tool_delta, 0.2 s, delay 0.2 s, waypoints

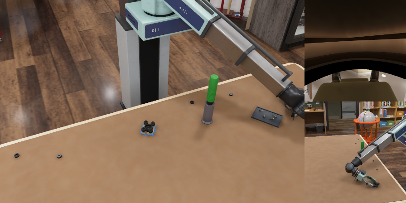R 633 859 1047, 20 40 89, -97 -1 23, 62. Base. Camera 879, 0 66 75, 100 0 0

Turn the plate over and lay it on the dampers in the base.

R501500500501500500495 B500500500
